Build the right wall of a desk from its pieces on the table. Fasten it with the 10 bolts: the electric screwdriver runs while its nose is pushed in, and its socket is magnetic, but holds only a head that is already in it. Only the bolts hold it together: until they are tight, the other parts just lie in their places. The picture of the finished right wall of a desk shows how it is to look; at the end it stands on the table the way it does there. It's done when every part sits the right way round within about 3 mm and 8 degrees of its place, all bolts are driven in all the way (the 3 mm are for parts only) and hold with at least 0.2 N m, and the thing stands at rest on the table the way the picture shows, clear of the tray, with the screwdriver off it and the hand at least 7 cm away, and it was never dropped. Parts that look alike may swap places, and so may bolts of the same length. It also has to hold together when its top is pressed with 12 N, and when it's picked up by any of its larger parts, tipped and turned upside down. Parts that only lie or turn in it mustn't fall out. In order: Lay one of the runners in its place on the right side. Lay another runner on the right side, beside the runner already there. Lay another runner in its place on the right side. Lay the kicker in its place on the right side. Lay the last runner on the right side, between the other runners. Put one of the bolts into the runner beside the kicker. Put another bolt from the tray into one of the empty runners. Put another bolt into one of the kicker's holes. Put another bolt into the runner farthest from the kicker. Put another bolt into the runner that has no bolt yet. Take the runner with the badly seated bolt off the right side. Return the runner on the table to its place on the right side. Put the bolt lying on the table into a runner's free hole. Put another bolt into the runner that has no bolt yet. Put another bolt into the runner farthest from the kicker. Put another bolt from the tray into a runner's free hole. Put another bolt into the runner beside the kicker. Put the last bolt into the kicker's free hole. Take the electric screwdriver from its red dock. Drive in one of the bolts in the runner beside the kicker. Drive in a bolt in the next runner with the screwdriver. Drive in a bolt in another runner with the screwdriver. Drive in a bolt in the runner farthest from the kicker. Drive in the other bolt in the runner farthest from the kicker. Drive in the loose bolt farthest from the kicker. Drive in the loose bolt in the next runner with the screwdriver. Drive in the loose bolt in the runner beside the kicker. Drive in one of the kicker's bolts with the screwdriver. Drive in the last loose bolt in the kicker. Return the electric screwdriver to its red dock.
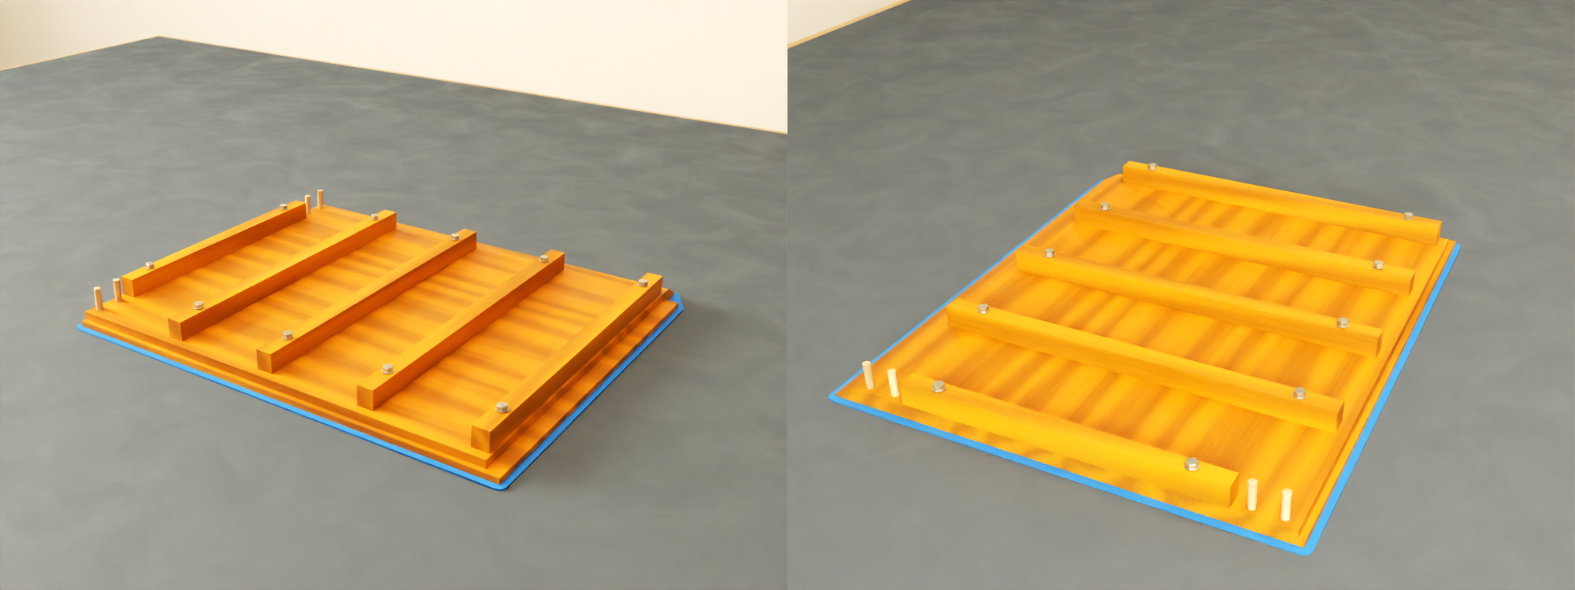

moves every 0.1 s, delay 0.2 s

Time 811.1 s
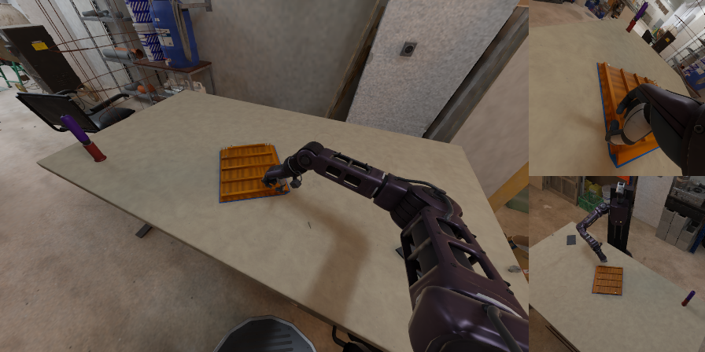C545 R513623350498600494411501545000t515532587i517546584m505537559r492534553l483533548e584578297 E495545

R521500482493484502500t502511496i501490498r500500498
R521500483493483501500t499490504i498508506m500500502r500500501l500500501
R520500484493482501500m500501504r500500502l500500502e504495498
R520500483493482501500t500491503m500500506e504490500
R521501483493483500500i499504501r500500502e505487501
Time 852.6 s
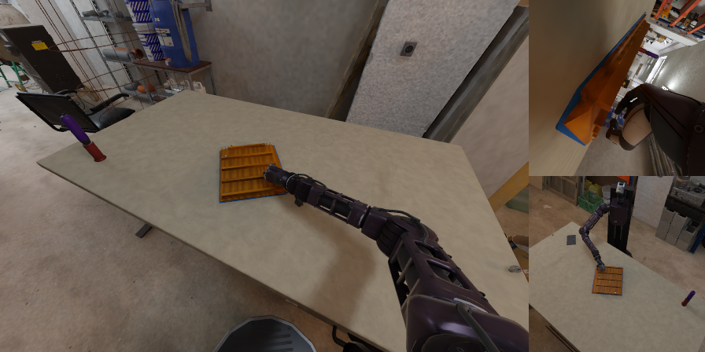C545 R512628381504536593400498505004t515527591i516552592m505536560r492534554l482533548e578595292 E495545

Rr500500501
Rm500500501
hold
hold
hold
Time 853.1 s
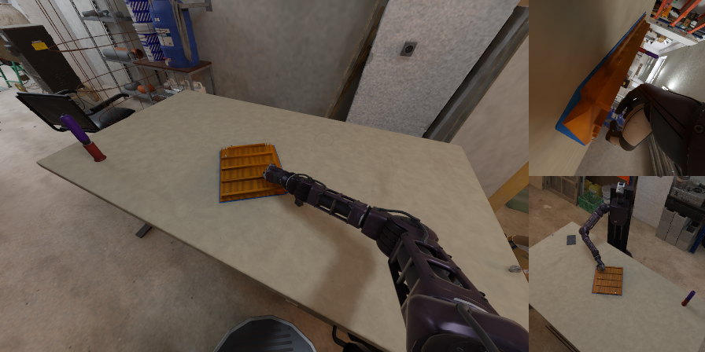C545 R512628381504536593400498505006t514526590i515552592m505536562r492534555l482533550e578595292 E495545

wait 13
R499498500
R499495499
R499492499
R499491499
R499490499
R499490499
R500492499
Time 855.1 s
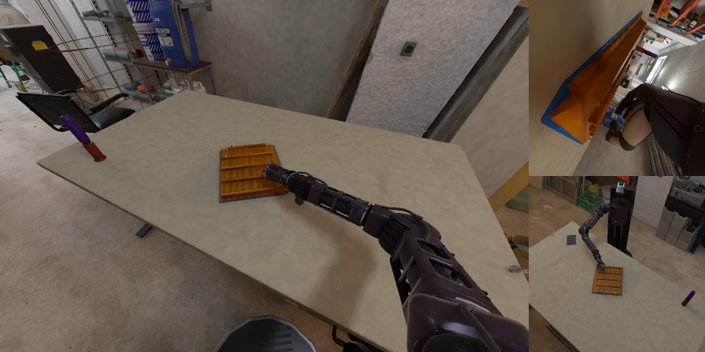C545 R512625381504536593400498505006t514526590i515552592m505536562r492534555l482533550e579593293 E495545

R500495500
hold
hold
hold
hold
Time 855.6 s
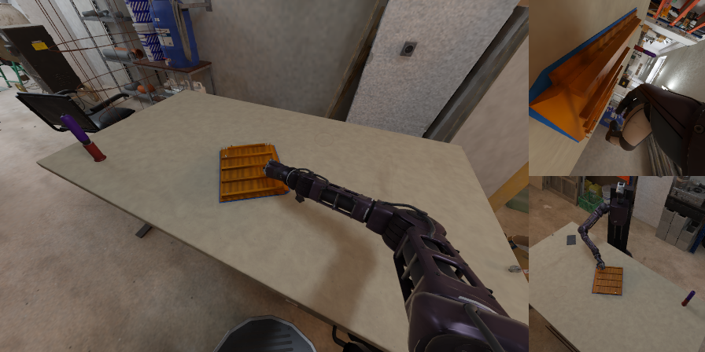C545 R512622381504536593400498505006t514526590i515552592m505536562r492534555l482533550e580591293 E495545

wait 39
R499499499
R499496500
R500493501499502500500
R500492502496504500500
R500492502494506500500
R500493502491509501500
R501494502489511502500
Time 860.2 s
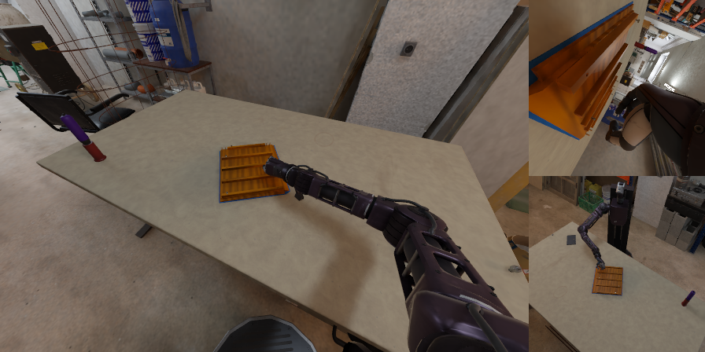C545 R513619382509541591401498511006t514526590i515552592m505536562r492534555l482533550e580588295 E495545

R501496503488512502500
R501498504488513502500
R501499504488513503500
R502498504488513504500
R502498503488513505500
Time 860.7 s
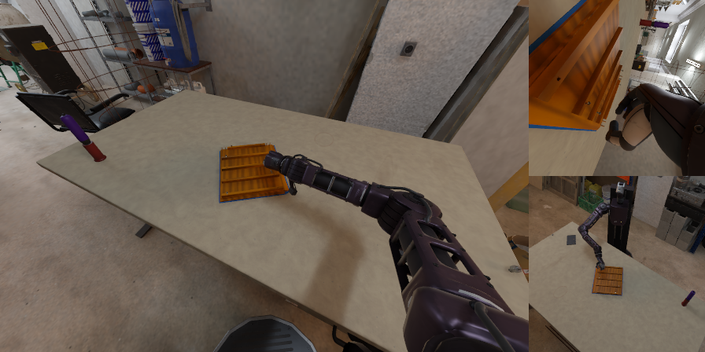C546 R514619383525560576406498533006t514526590i515552592m505536562r492534555l482533550e575583300 E495545

R501498503488513505500
R501498503489513505500
R502498504489514506500
R502499504489513507500
R503499504490513507500
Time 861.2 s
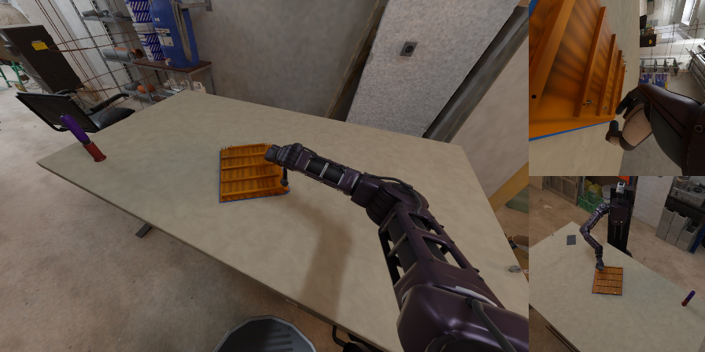C546 R516619385535579550419498558006t514526590i515552592m505536562r492534555l482533550e569580304 E495545

R502498504491513508500
R502498504491513508500
R502498504491513509500
R503498503491514509500
R502499503492514510500
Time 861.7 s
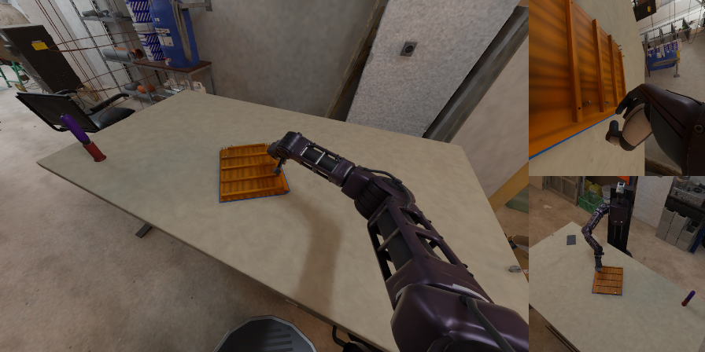C546 R518619387531590530433499575006t514526590i515552592m505536562r492534555l482533550e564579307 E495545

R502499503493513510500
R503499502493513510500
R503499502494513511500
R503500503495513511500
R502500503495513511500
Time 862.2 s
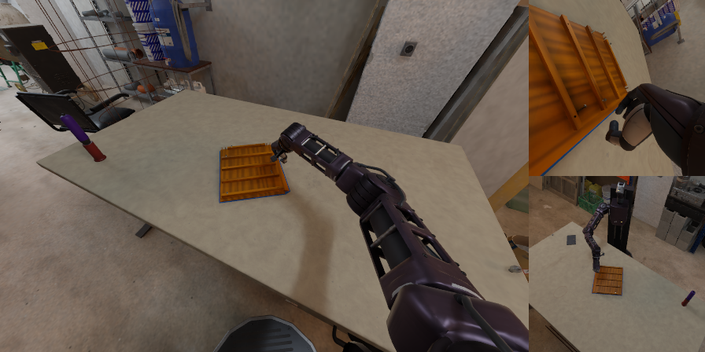C546 R519619388517598510455499589006t514526590i515552592m505536562r492534555l482533550e560578308 E495545

R502500504495514512500
R502500504496514512500
R503500503497513512500
R503499503498512511500
R503499503498511510500
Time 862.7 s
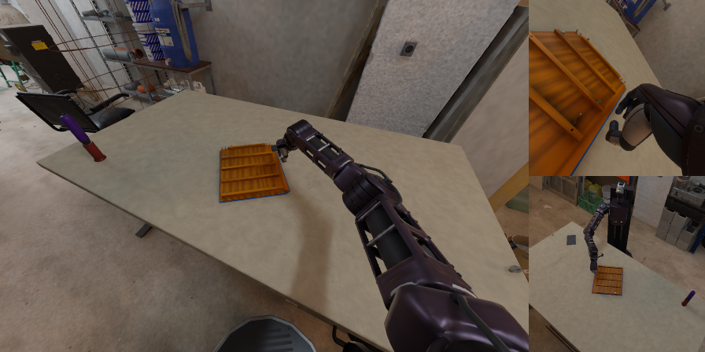C546 R520620390496600500478500598006t514526590i515552592m505536562r492534555l482533550e559579308 E495545

R501500502499508508500
R500500500500506505500
R500499499500504503500
hold
hold
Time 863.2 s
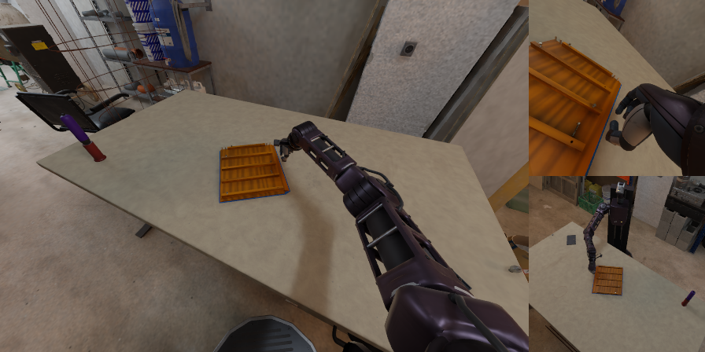C546 R521620391483598499493500600006t514526590i515552592m505536562r492534555l482533550e560581307 E495545

hold
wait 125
B501504497
B502511493
B504520487
B506528481
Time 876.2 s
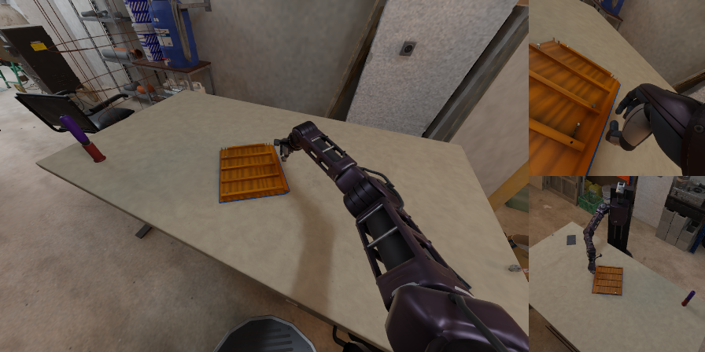C546 R520620391482598499493500600006t514526590i515552592m505536562r492534555l482533550e559581307 E495545

B508536476
B509544471
B511551466
B513555463
B514560460
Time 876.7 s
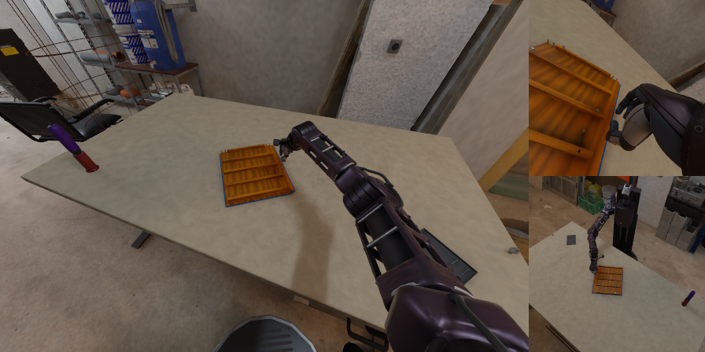C545 R520619391482598499493500600006t514526590i515552592m505536562r492534555l482533550e559581307 E495545

B514564458
B515567455
R499499499 B516568454
B517569454
B516567455
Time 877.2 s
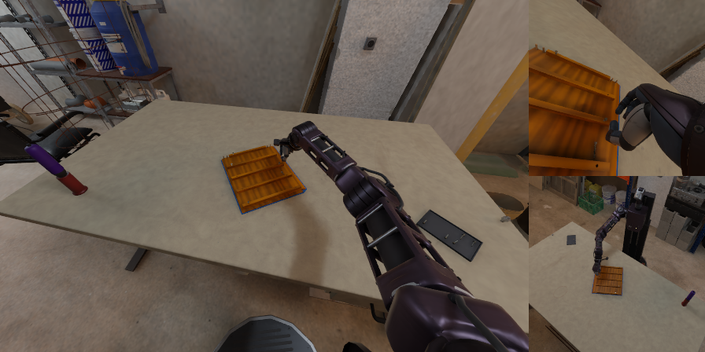C545 R520619391482598499493499600006t514526590i515552592m505536562r492534555l482533550e559581308 E495545

B516566455
B515564457
B514560460
B512555463
B510548468
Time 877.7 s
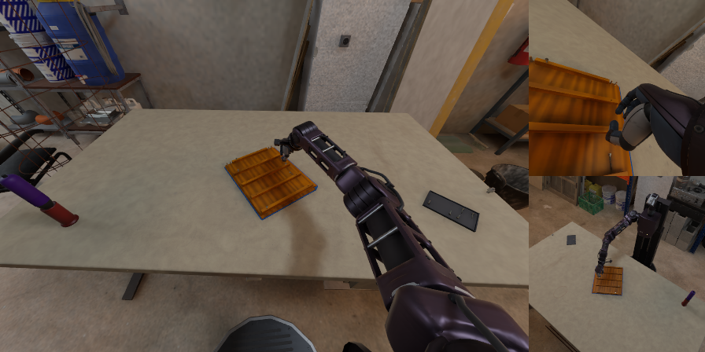C545 R521619391482598499493500600006t514526590i515552592m505536562r492534555l482533550e560581307 E495545

B509541472
B508534477
B506527482
B503519488
B501510493
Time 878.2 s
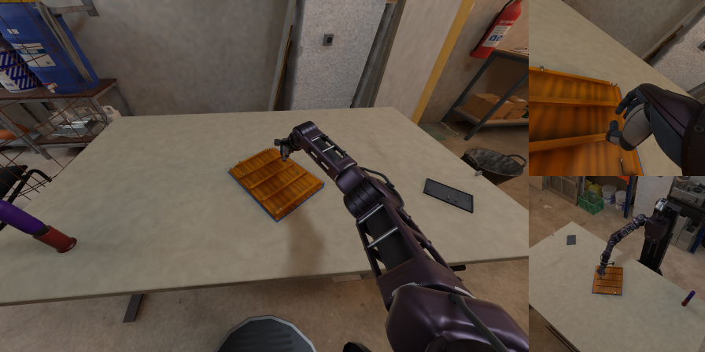C546 R521620391482598499493500600006t514526590i515552592m505536562r492534555l482533550e560581307 E495545

hold
hold
hold
hold
hold
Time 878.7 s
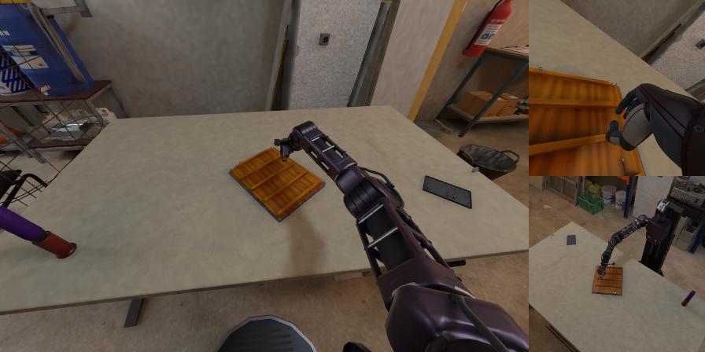C546 R521620391482598499493500600006t514526590i515552592m505536562r492534555l482533550e560581307 E495545

hold
hold
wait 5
R501499498500502500500
R503499496500505499500
R505500494500508498500
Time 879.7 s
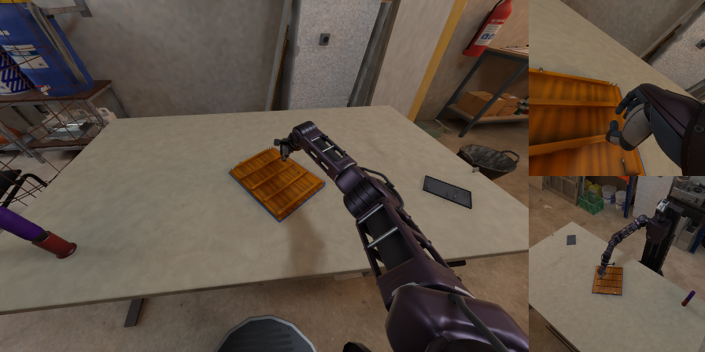C546 R521619391482598499494500600006t514526590i515552592m505536562r492534555l482533550e560581307 E495545

R507500493500511498500
R511501493500514498500
R514502492500516497500
R515502492500517497500
R516502492499517497500
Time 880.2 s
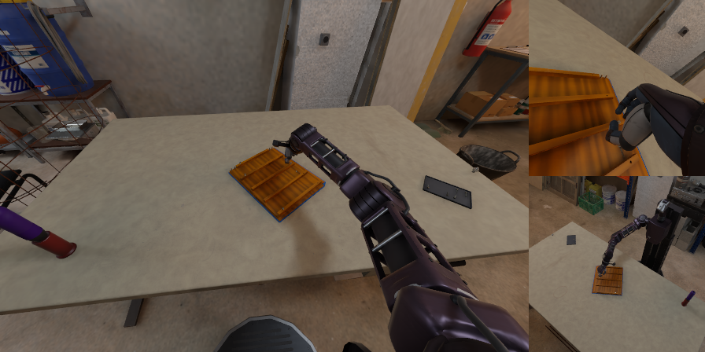C546 R527620388487599503519499598006t514526590i515552592m505536562r492534555l482533550e564583305 E495545

R517503491499517497500
R516503491499517497500e506497499
R516503491499517497500e507493501
R516503492499516497500e506492501
R513507493498514498500e504490502
